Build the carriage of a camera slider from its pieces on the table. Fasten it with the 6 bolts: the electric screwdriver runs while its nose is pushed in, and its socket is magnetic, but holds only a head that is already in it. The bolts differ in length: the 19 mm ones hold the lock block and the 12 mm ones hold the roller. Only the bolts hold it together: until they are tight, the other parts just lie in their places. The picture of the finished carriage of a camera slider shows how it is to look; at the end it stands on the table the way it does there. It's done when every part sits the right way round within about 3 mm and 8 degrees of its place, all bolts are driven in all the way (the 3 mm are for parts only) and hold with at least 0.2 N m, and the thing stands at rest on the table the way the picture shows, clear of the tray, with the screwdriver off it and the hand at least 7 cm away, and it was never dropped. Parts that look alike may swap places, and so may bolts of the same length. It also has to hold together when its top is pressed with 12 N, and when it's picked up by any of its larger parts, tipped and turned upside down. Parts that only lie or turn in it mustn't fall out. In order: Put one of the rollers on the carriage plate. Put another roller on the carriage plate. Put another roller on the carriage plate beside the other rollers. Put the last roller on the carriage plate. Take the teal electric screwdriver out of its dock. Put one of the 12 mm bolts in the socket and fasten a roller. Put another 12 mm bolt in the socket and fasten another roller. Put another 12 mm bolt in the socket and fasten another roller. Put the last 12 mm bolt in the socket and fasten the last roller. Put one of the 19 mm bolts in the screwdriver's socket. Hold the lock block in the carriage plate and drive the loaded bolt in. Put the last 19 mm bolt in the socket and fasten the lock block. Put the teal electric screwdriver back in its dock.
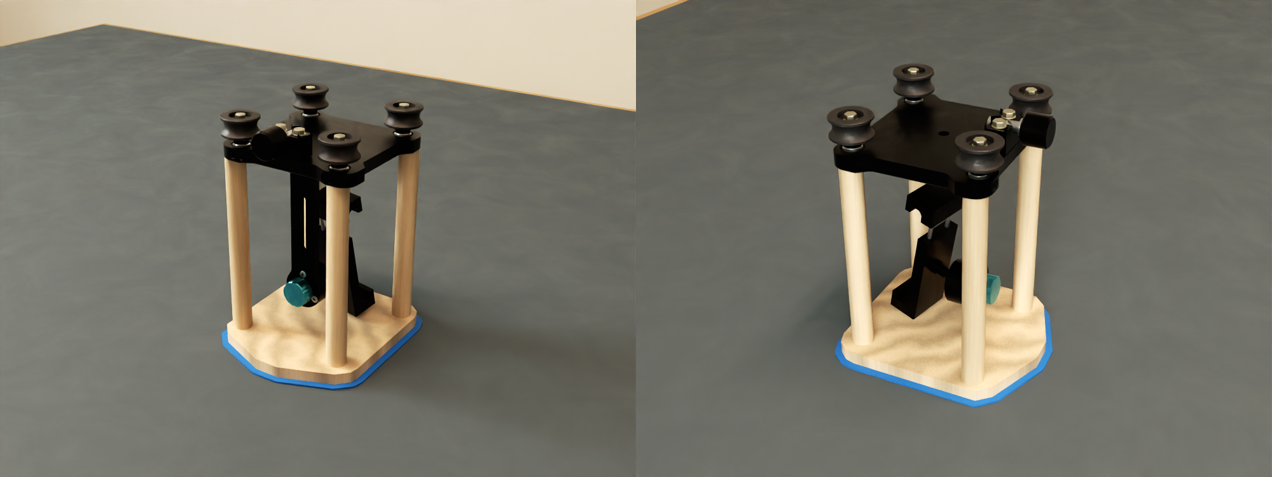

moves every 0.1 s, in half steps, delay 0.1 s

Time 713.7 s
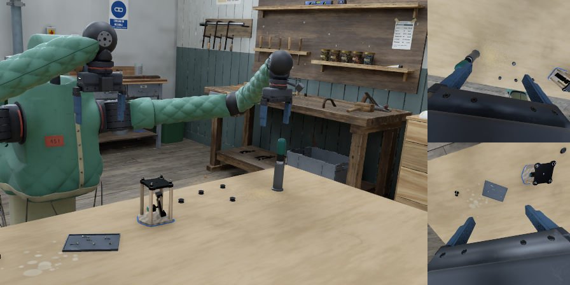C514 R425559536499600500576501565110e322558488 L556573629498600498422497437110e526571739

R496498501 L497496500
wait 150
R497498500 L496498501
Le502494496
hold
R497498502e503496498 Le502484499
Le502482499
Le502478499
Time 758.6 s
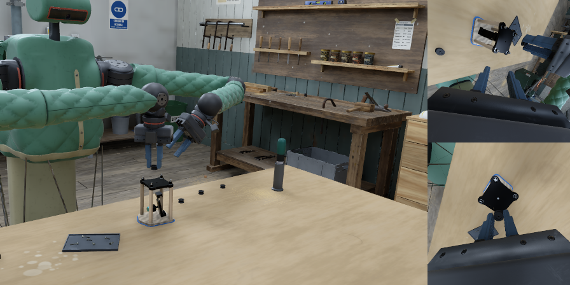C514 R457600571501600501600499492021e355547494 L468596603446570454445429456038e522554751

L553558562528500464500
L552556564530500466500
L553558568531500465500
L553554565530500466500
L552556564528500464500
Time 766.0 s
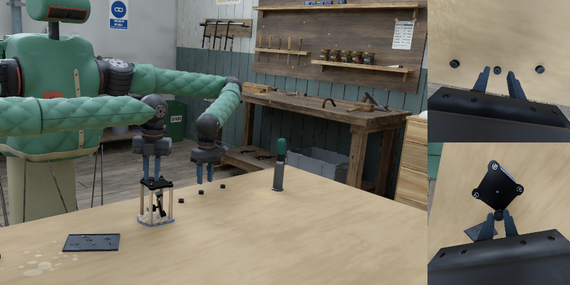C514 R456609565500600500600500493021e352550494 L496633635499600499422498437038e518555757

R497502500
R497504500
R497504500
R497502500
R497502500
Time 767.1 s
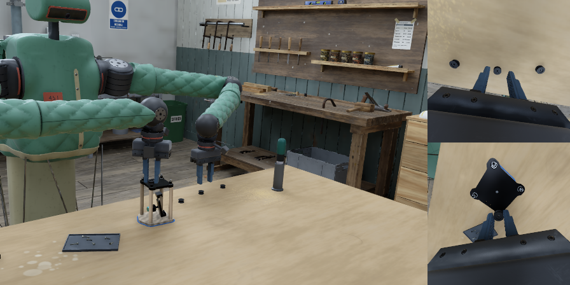C514 R456610565500600500600500493021e352551494 L496633635499600499422498437038e518555757

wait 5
R498498501
hold
R498500501
R498502501
R497504500
R497504500
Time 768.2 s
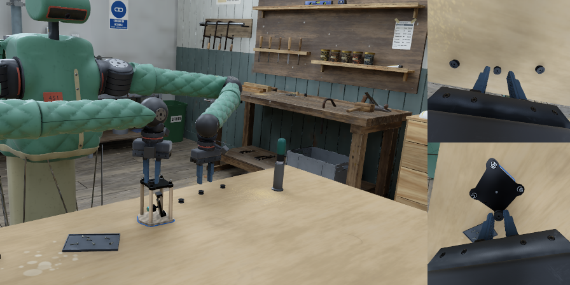C514 R456611565500600500600500493021e352551494 L496633635499600499422498437038e518555757

R498502501
R498502501
hold
hold
hold
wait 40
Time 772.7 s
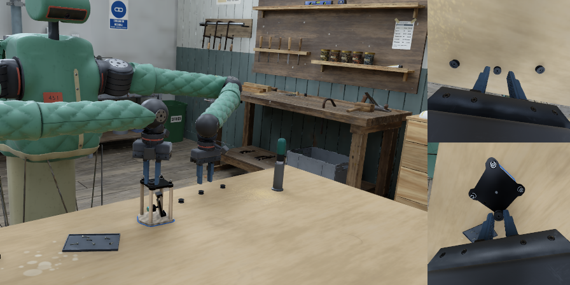C514 R456611565499600500600501493021e353552494 L496633635499600499422498437038e518555757

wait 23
R498502501500500500514
R498502501500500500513 L495502504
L493510508
R497498502 L490522510
R496488501 L487530512
R496480501 L485532513
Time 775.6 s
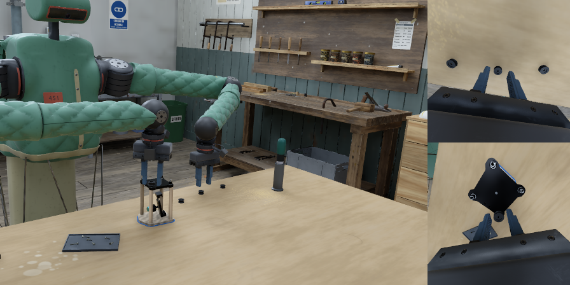C514 R456612565499600500600501493034e353552494 L495636636499600499422498437038e518556758

R494474499 L488532514
R489470495 L493524508
R480466493500500500505 L497514502
R463468483 L497504500
R445474473
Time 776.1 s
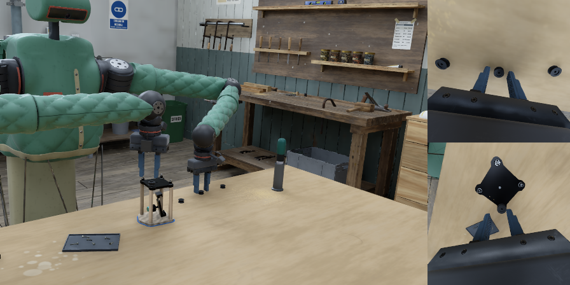C514 R453605563499600500600501493039e350549493 L493644638499600499422498437038e518557759

R427478465502500499497
R412480461
R408480456500500500500
R410480455e405490483
R412482458
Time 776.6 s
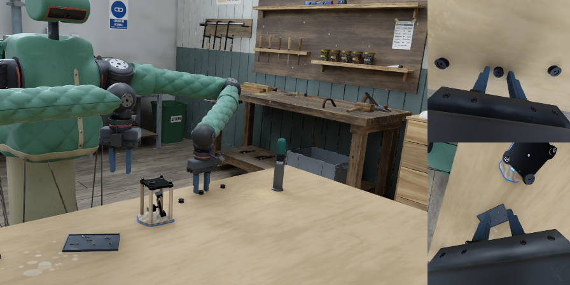C514 R433599553500600500600500493036e328546487 L493644638499600499422498437038e518558759

R409482457
R419484460
R432488468e424494498
R452490478 L498498501
R471492487
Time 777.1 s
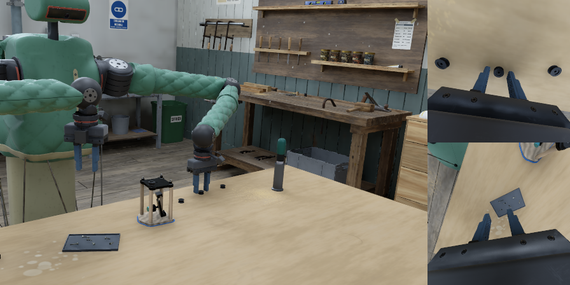C514 R412596543500600500600500493036e302544485 L493644638499600499422498437038e517558759

R485498493
hold
hold
hold
R496496501
hold
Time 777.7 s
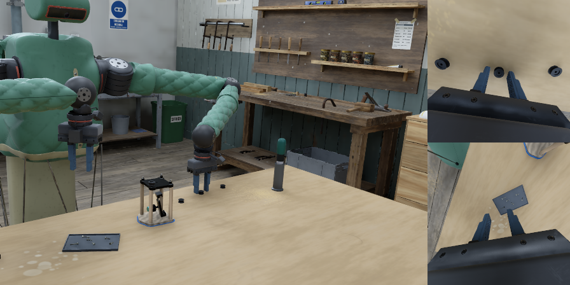C514 R409596541500600500600500493036e297543485 L493644638499600499422498437038e518557759

hold
L497500500
hold
L497502500
L498502501
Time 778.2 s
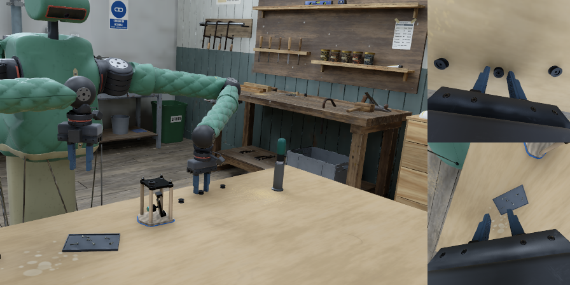C514 R409595541500600500600500493036e297543485 L493644638499600499422498437038e518557758

L498502501
L497502500
L497502500
L500502500
L497496500
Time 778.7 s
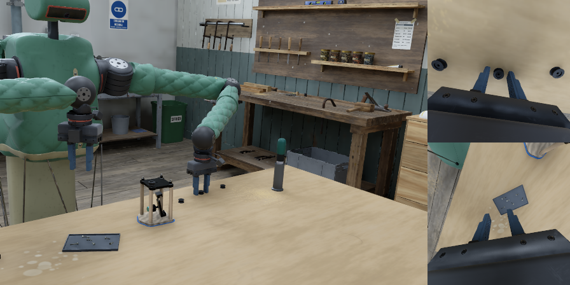C514 R409595541500600500600500493036e297543485 L493646638499600499422498437038e518558758

hold
hold
L498498501
hold
hold
L500496500500500500462
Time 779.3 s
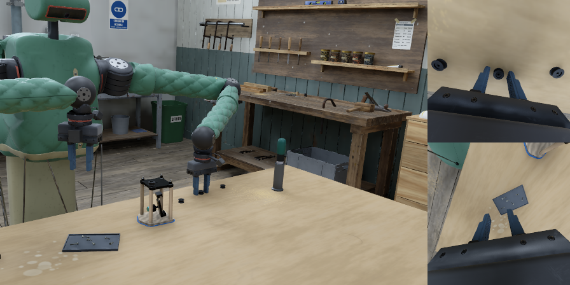C514 R409595541500600500600500493036e297543485 L493646638499600498422498437038e518558758

hold
hold
hold
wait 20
L497494500
L496490501
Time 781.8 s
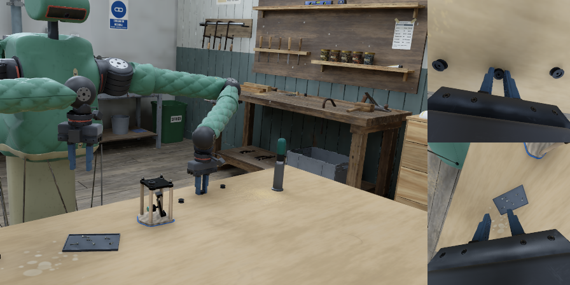C514 R409595541500600500600500493036e297543485 L493646638498600498422498437021e518558758

L496482501
L497476500
L495466496
L491458492
L486448481
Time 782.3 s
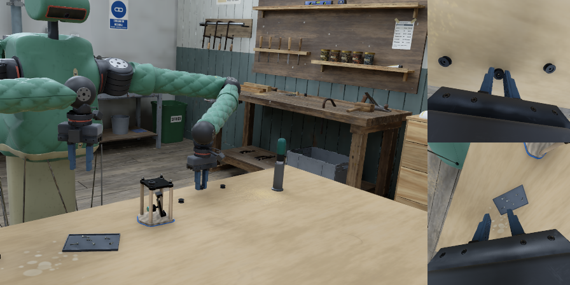C514 R409595541500600500600500493036e297543485 L493639638499600498422498437021e517557759

L479438468
L474430457
L470422450
L468420449
L464420447e529498424
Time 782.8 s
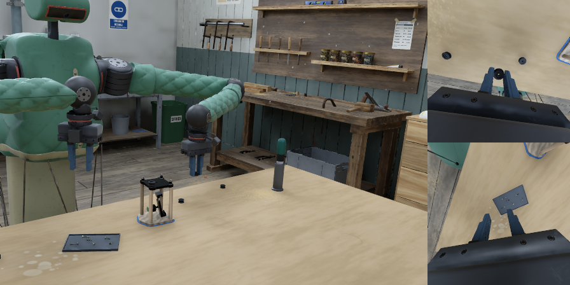C514 R409595541500600500600500493036e297543485 L487622627499600498422498437021e522557750

L461430444
L458442439
L453460433
L450476428
L446490420e520518379
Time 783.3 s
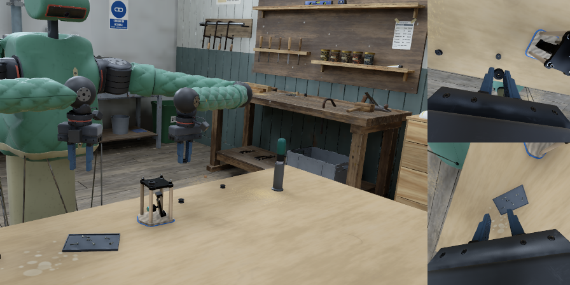C514 R409595541500600500600500493036e297543485 L476607610499600499422498437021e529558728

L442498418
L445498421
L453498433
L466504453
L476506468
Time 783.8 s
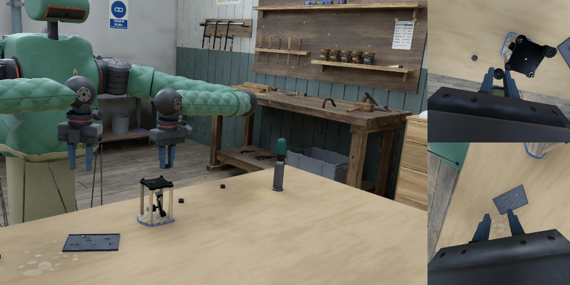C514 R409595541500600500600500493036e297543485 L463607590499600499422498437021e532562697

L488508484
L495508494
L498506501
L500504503
hold
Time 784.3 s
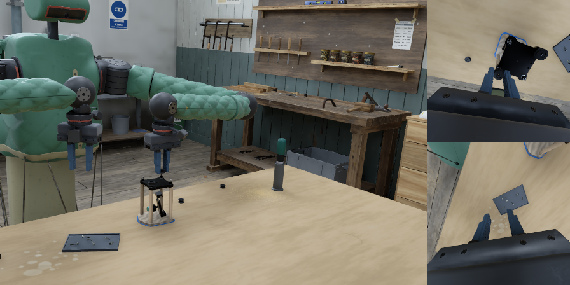C514 R409595541500600500600500493036e297543485 L461610587499600499422498437021e531565691

hold
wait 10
L497500500
L497502500
L496504501
L497504502e500500497
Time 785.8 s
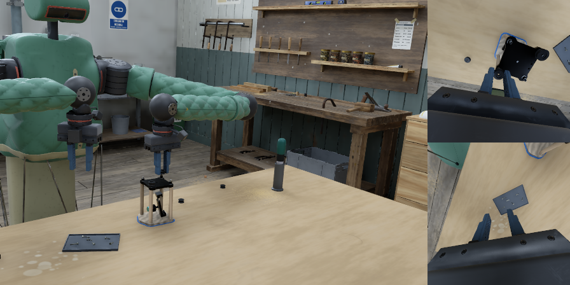C514 R409595541500600500600500493036e297543485 L461610587499600499422498437021e531565691

L498504501
L498502501
L498504501
L498504501
L498504501
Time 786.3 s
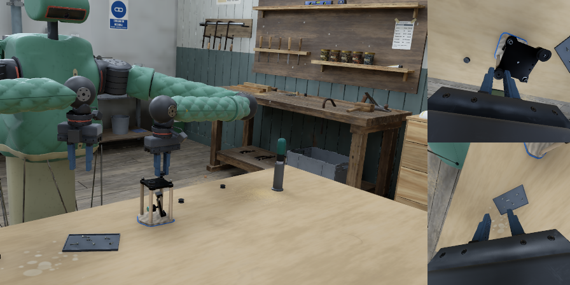C514 R409595541500600500600500493036e297543485 L461612587499600499422498437021e531565691

L500504500
hold
L497504500
hold
L498498501
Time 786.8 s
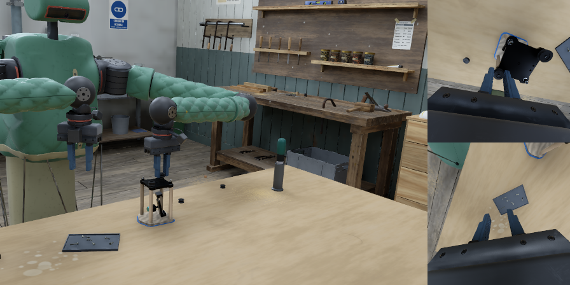C514 R409595541500600500600500493036e297543485 L461613587499600499422498437021e531566691

hold
hold
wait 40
L500498500500500500515
L500498500500500500513
hold
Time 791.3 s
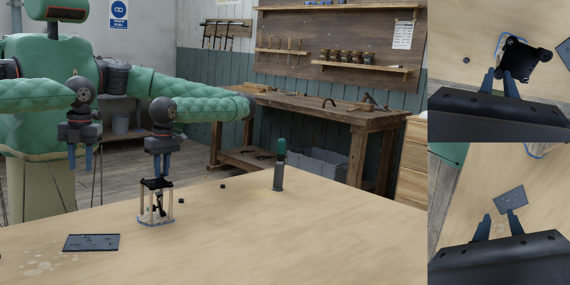C514 R409595541500600500600500493036e297543485 L461613587498600499422498437021e531566691

hold
hold
L497494502
L497488502
L498480501
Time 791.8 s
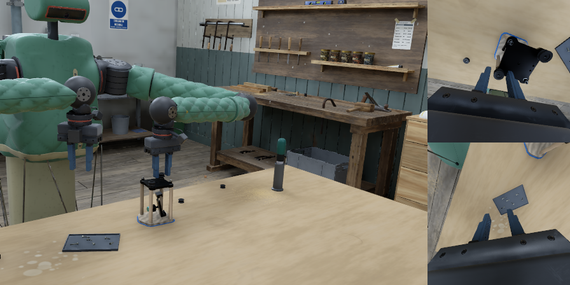C514 R409595541500600500600500493036e297543485 L461612587498600499422498437034e531566691

L498474501
L502472506
L508470514500500500504
L520474530
L533482545
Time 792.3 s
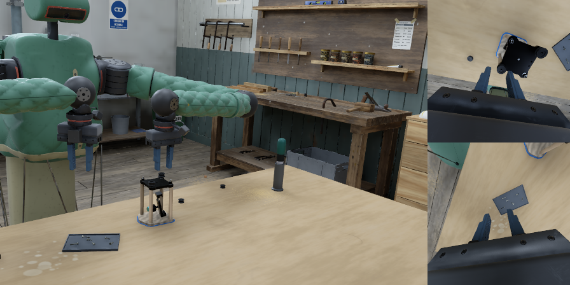C514 R409595541500600500600500493036e297543485 L462606589498600499422498437034e532563693

L541502556
L547522560
L545542554
L537556547e491508569
L530568540500500500500
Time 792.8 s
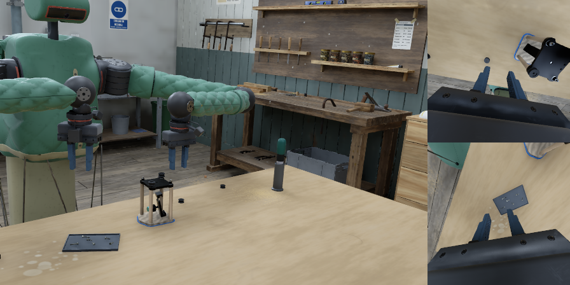C514 R409595541500600500600500493036e297543485 L474612603498600498422498437038e531562714

L522572533
L513564525
L507552517
L502536509
L500526503
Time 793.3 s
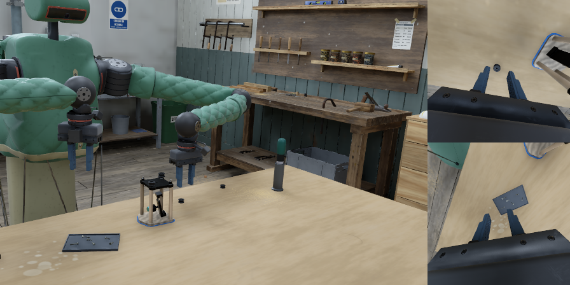C514 R409595541500600500600500493036e297544485 L479629610498600498422497437038e528566727

L498514501
L499506498
L497502500
hold
hold
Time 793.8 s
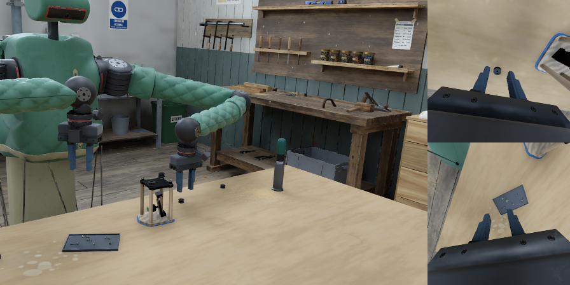C514 R409595541500600500600500493036e297544485 L479633610498600498422497437038e528567727

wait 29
L498498501
L495504504
L492510506
L490520510
L487530512
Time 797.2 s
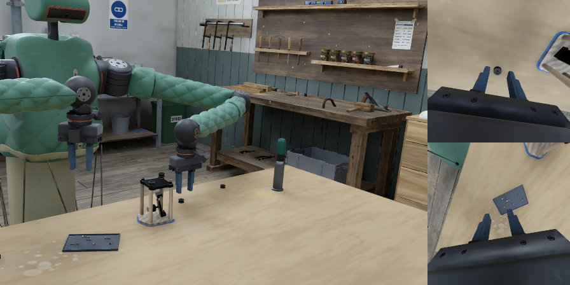C514 R409595541500600500600500493036e297544485 L478635611498600498422498437038e527568727

L485534513e497510500
L487532512
L492526509
L495516504
L498504501
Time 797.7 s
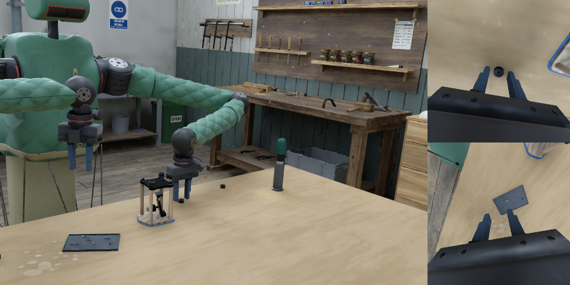C514 R409595541500600500600500493036e297543485 L476644614498600498422497437038e526570729

hold
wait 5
L497498502
L497500502
hold
L497500500
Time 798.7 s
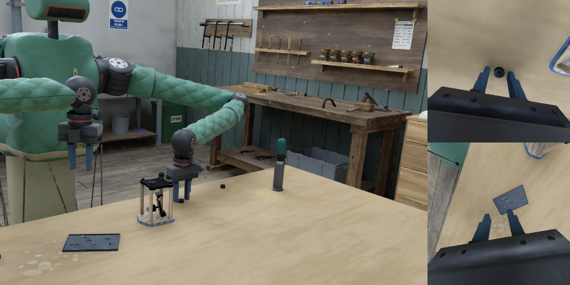C514 R409595541500600500600500493036e297543485 L476644614498600498422497437038e526571729

L497502500
L497502500
L497502500
L497502500
L498502501
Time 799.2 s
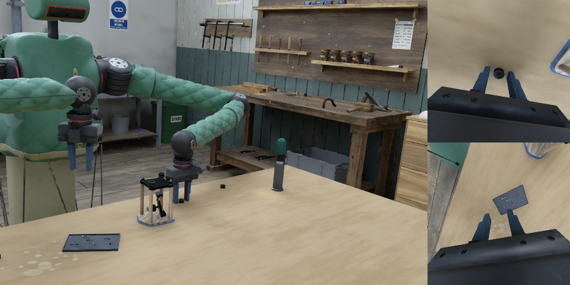C514 R409595541500600500600500493036e297543485 L476646614498600498422497437038e526571729

L497496500
hold
hold
L498498501
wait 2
L498496501500500500462
